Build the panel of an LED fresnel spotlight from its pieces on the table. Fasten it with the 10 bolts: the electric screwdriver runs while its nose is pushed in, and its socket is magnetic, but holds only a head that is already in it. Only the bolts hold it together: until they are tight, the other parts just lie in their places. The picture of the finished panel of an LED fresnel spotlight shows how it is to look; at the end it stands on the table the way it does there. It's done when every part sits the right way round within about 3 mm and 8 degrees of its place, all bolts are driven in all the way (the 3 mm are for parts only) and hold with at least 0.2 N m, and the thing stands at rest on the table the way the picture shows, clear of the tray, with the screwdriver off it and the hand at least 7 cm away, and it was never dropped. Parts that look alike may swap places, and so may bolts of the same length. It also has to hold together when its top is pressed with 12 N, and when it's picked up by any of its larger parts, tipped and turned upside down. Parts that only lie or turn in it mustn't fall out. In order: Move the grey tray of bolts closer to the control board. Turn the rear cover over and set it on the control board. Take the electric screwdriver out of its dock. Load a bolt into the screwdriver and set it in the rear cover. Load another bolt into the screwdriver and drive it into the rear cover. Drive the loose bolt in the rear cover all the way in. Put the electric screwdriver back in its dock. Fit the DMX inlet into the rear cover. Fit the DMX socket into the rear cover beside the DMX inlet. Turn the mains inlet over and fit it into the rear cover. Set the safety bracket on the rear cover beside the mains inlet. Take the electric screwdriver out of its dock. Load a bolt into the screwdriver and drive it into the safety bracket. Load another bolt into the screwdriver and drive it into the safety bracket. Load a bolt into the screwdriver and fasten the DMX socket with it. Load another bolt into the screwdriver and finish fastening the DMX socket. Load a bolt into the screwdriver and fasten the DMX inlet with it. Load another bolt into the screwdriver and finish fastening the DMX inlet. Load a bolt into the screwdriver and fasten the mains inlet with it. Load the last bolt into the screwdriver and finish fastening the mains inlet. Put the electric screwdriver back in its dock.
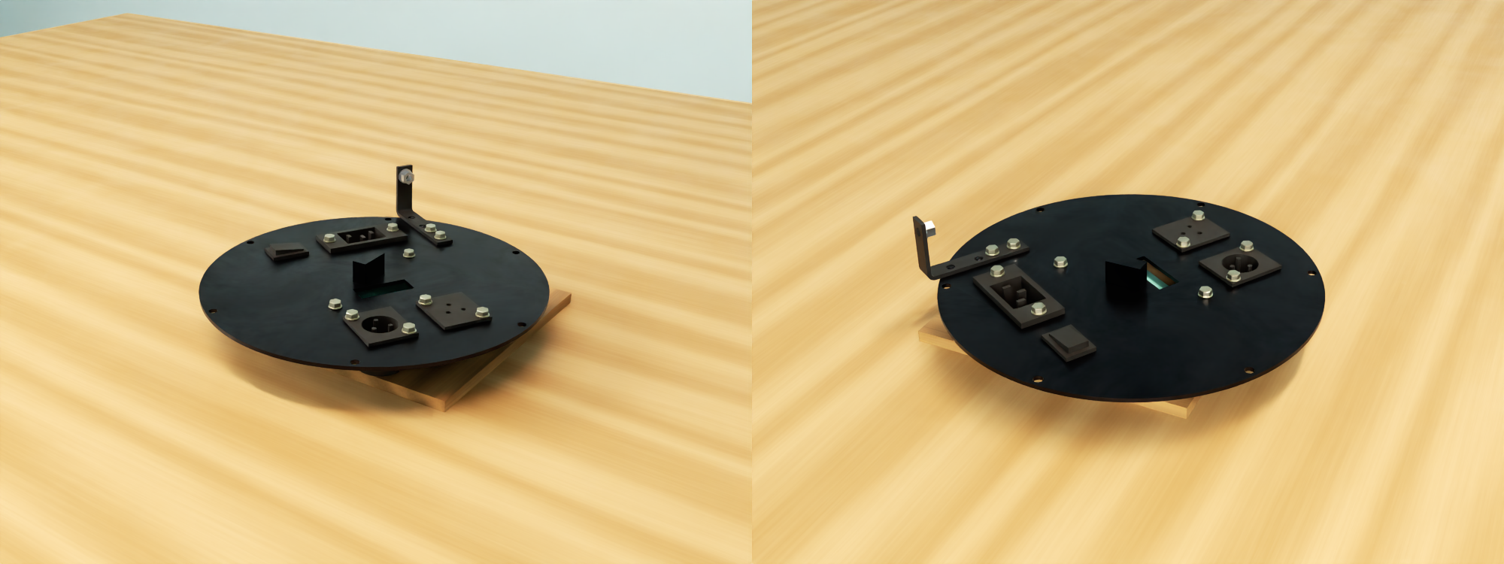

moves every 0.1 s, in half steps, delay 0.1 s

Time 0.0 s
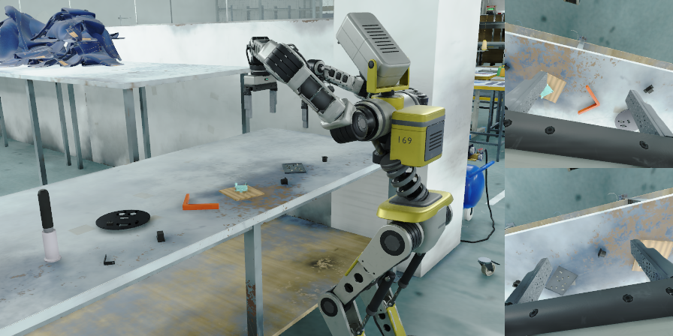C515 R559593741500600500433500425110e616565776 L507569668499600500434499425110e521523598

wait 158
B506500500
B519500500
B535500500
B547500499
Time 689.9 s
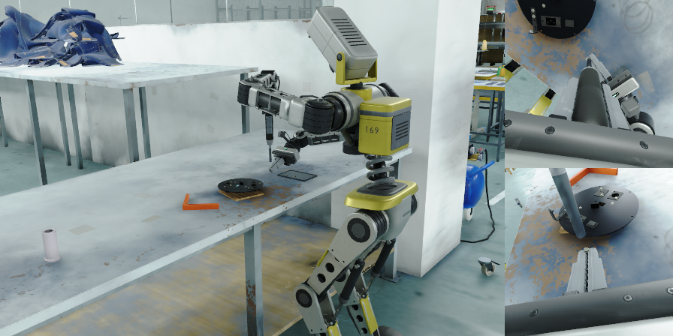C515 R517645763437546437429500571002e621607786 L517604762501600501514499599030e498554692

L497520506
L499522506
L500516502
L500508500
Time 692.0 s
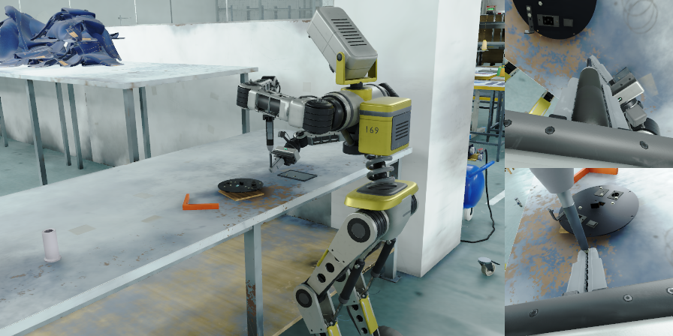C515 R516645763437546437429500571002e621607786 L517609762501600501514498599030e497557691

L498502502
L500500504
R500498500 L501500506
L504500504
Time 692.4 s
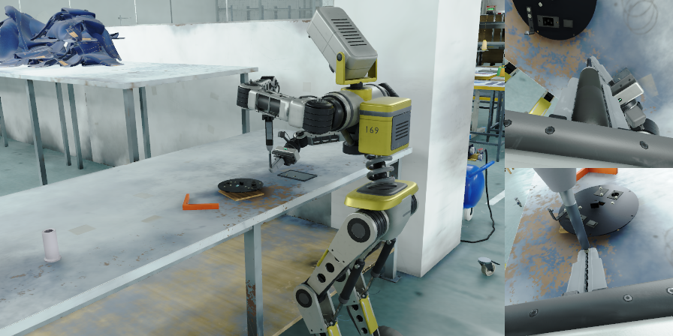C515 R516645763437546437429500571002e621607786 L516610762502600501514499599030e497557692

L506500503
L506500501500512500500
L504500496500554500500
L501500494500596500500
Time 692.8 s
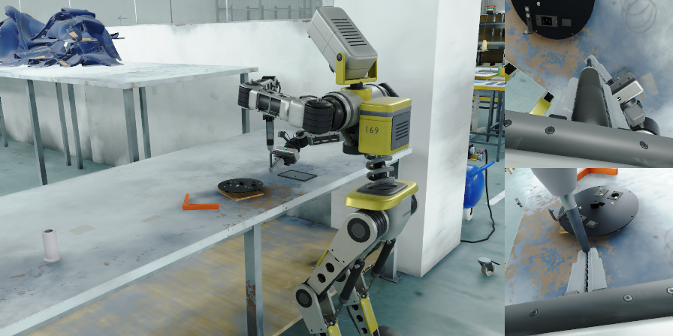C515 R516645763437546437429500571002e621607786 L517610763501600501517499598030e498557693

L496500496498612498500
L496500498498614498500
L496498500498614500500
L498498502498590500500
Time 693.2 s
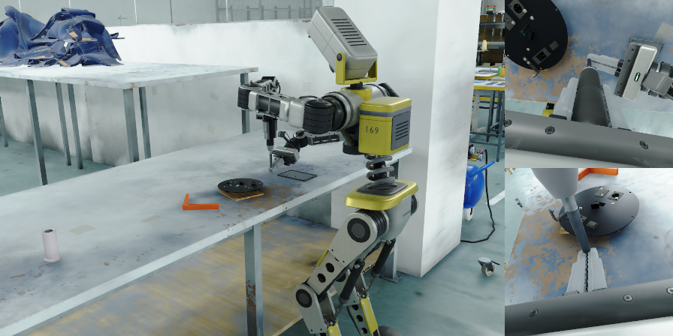C515 R516645762437546437429500570002e621607786 L517610762501600500582499558030e498558692

L498498502500506500500
R502500500 L500498500500424502500
L502498498500390502500
L502498500500386502500
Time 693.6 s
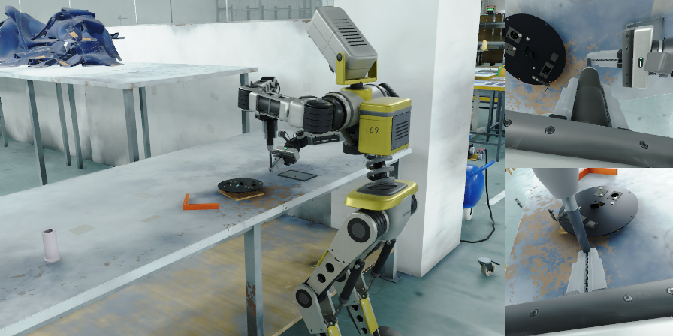C515 R516645763437546437429500571002e621607786 L517610762501600500587499549030e498558693

L500498500500386500500
L500498500500398500500
L500498500500440500500
hold
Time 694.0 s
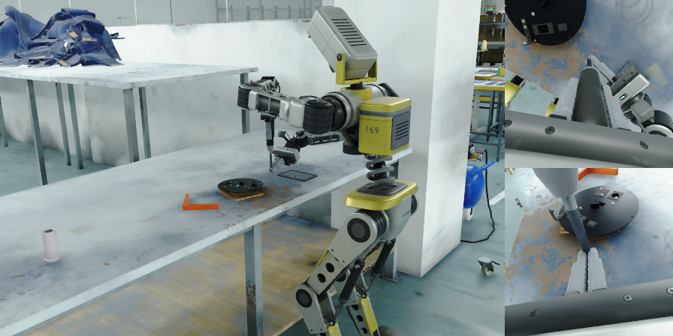C515 R517645763437546437429500571002e621607786 L517610762501600501523499597030e498557692

hold
hold
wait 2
L500498498500498500500
hold
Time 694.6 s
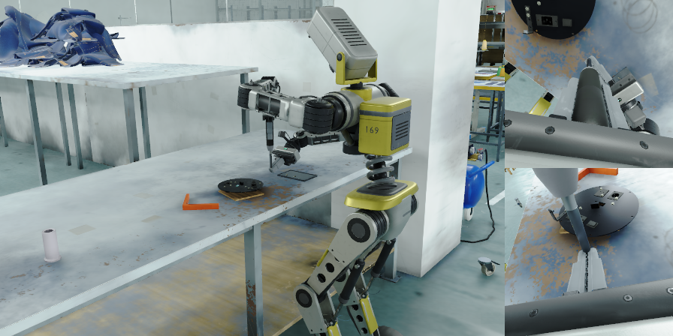C515 R517645763437546437429500571001e621607786 L517610762502600501515499599030e498557692

L500498500
hold
hold
hold
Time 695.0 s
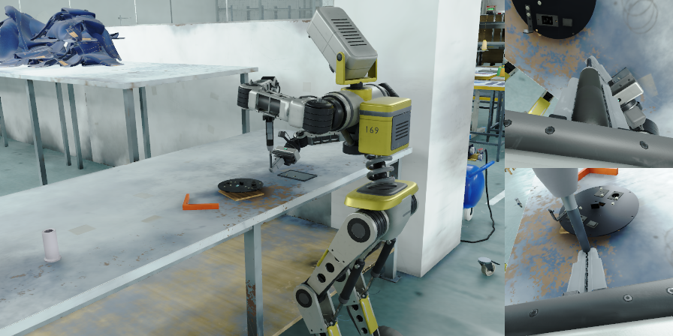C515 R517645763437546437429500571001e621607786 L517610762502600501514499599030e498557692

hold
R500500500500500500514
R500500500500500500513
hold
L498494498
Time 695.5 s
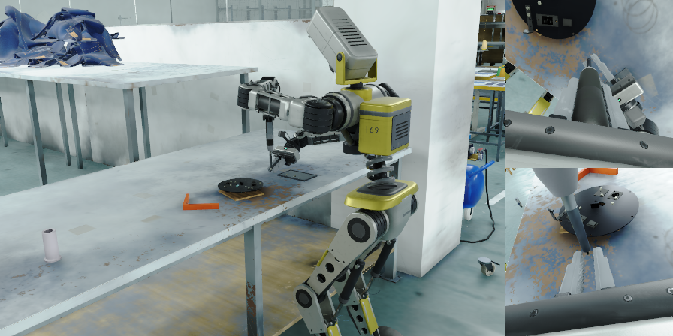C515 R517645763437546437429500571014e621607786 L517610762502600501514499599030e498557692

L494488497
R498500498 L483480494
R494498497500500500486 L469474488
R485494490502498498500 L450472480
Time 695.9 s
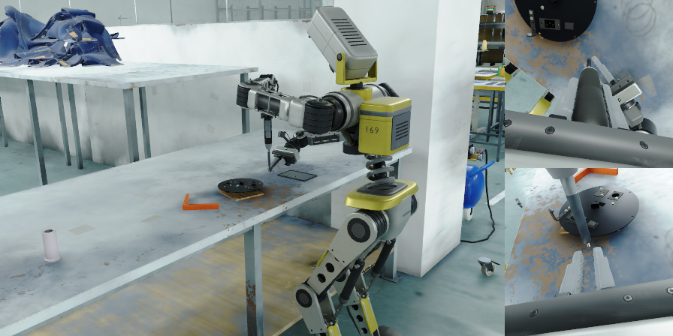C515 R516645762437546437429500571001e621607786 L514607761501600501514499599030e497556691

R474488481502494498500 L429474471
R460484467504492498500 L415484466
R447484457504490496500 L410498463
R435484450505486495500 L410510463
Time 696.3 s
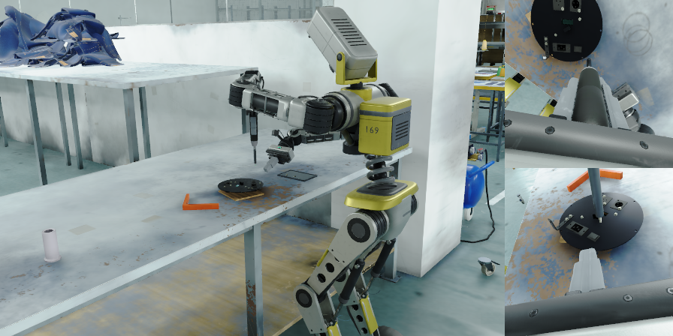C515 R509642757441548435426499567000e615606786 L498603755502600501514499599030e491554684

R428488447507486495500 L408518461
R424498443509486495500 L412528461
R422510440507484495500 L420536464500500502500
R428520445507486495500 L437536472
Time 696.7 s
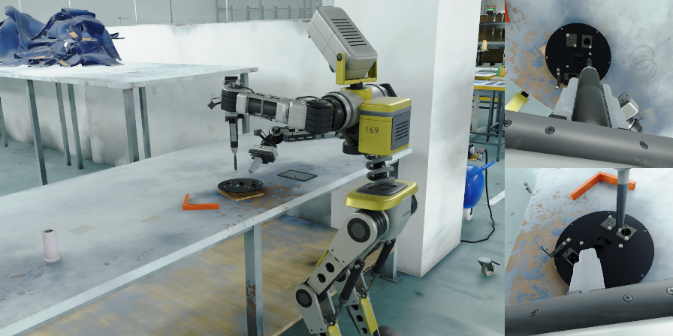C515 R493641745451554432419500558000e595605783 L479608747501600501514499599030e484557675

R439528451506488497500 L454530480
R454528462504490498500 L473520489
R467528476502494498500 L489514495
R479524487502498498500 L498506500
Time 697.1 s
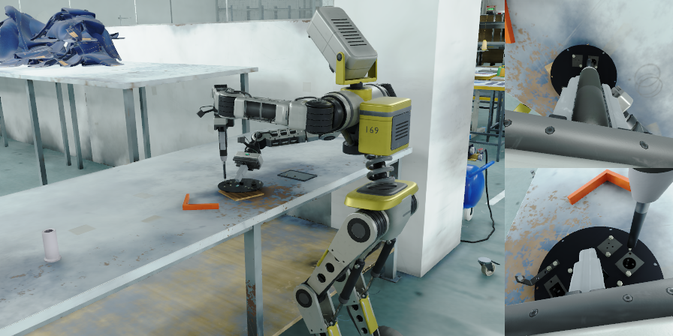C515 R481647735459557429414500551000e576604771 L470615743501600501514499599030e482561672

R493518495
R498512500
R500508500
R500506498
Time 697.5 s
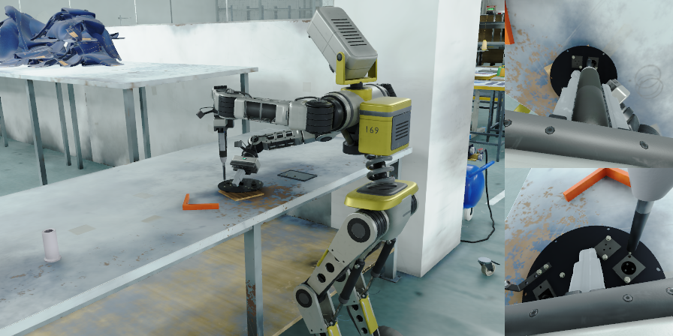C515 R479650734459558429414500550000e572604767 L470615743501600501514499599030e482561671

hold
hold
hold
hold
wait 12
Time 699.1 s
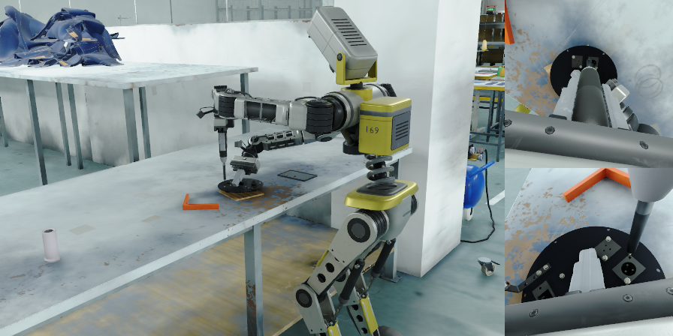C515 R479650734459557429414500550000e572604767 L470615743501600501514499599030e482561671

hold
hold
hold
hold
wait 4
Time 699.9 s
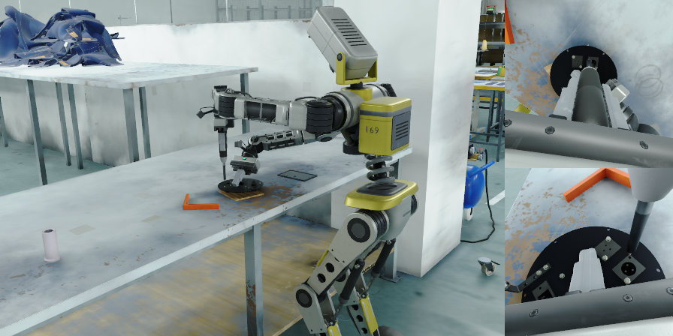C515 R479650734459557429414500550000e572604767 L470615743501600501514499599030e482561671

L500502500
L500506502
L500510502
L502508502
L500506500
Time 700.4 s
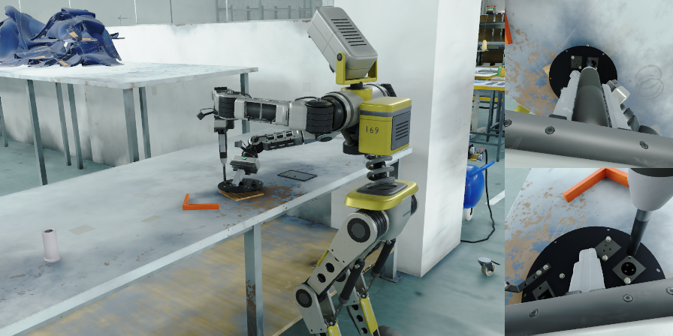C515 R479650734459557429414500550000e572604767 L470617743501600501514499599030e482562672

L498502502
L496498502
L500496496
L503496494
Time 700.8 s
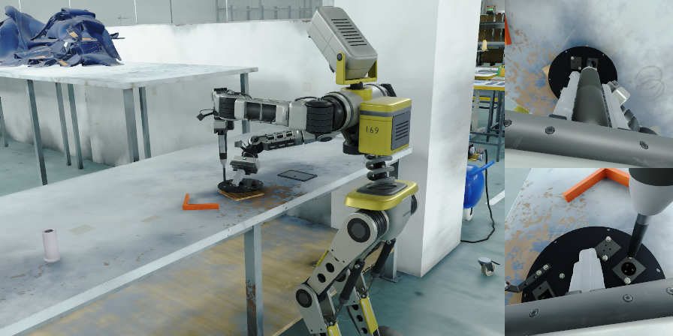C515 R479650734459557429414500550000e572604767 L470617743501600501514499599030e482562672

L504498500
L503500506
L497500506
L494498499
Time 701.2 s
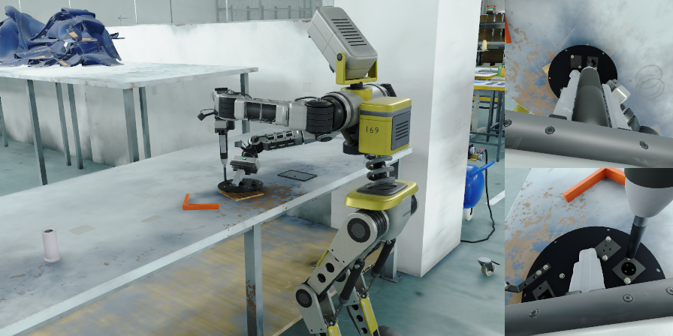C515 R479650734459557429414500550000e572604767 L470618743501600501514499599030e482562672

L498498496
L502498496
L502498502
L499500506
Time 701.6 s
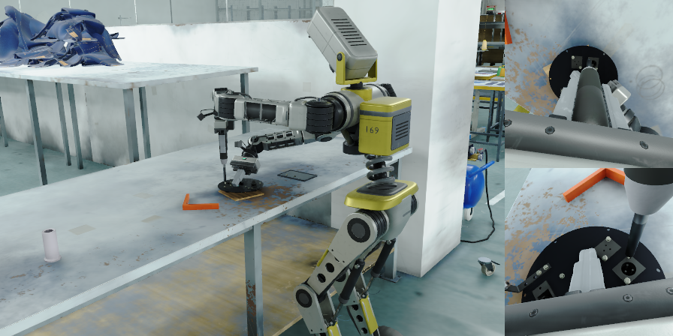C515 R479650734459557429414500550000e572604767 L470617743501600501514499599030e482562671

L496500502
hold
L501500494
L504500496
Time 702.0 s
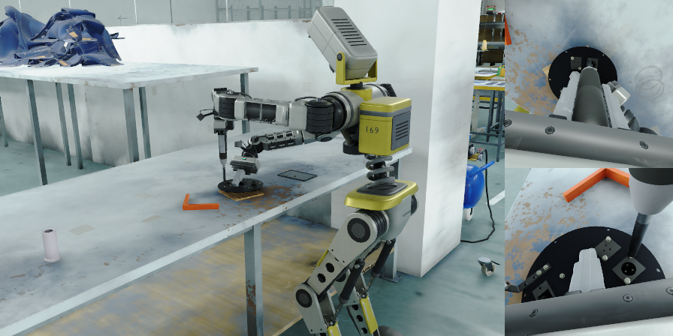C515 R479650734459557429414500550000e572604767 L470618743501600501514499599030e482562672

L502500502
L498500504
L496500500
hold
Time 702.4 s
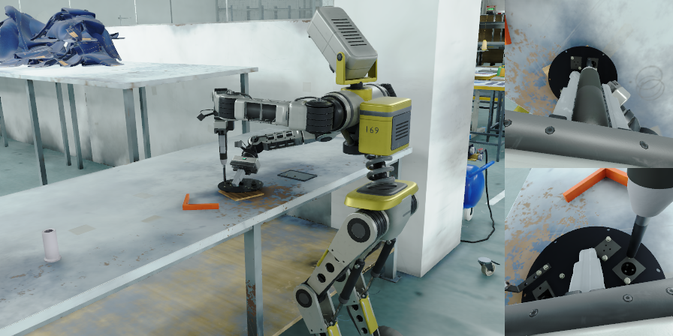C515 R479650734459557429414500550000e572604767 L470618743501600500514499599030e482562672

L500500500
hold
hold
hold
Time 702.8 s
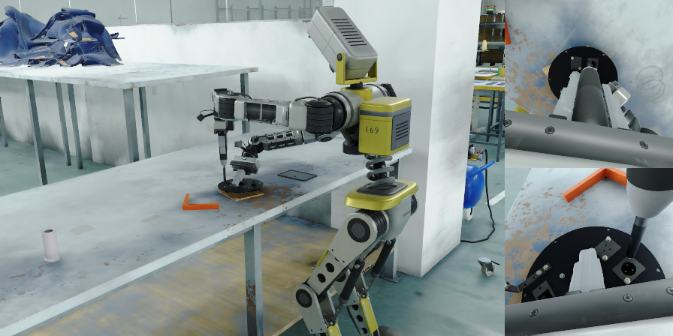C515 R479650734459557429414500550000e572604767 L470618743501600501514499599030e482563672

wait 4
L502500500
L502502500
L500504500
L500504500
L500506500
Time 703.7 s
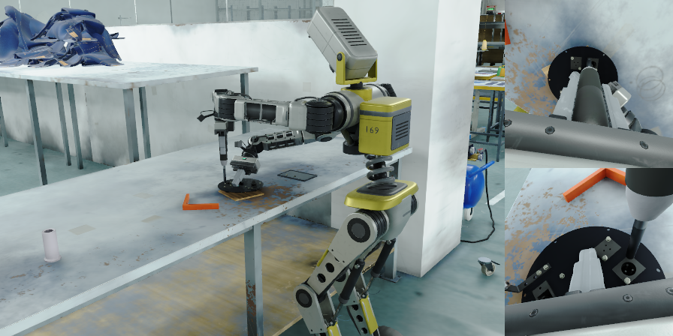C515 R479650734459557429414500550000e572604767 L470619743501600501514499599030e482563672

L500506500
L500510500
L500512500
hold
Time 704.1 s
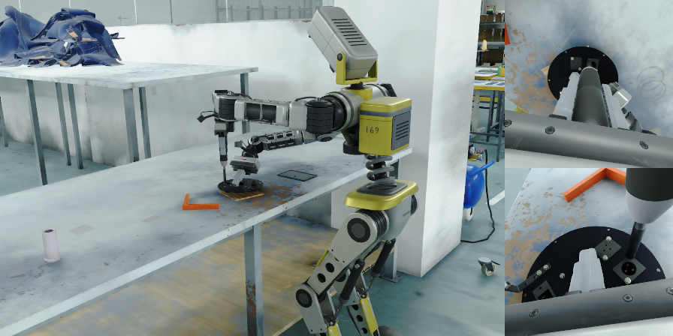C515 R479650734459558429414500550000e572604767 L470620743500600501514499599030e482563672

hold
L500510500
hold
L500510500
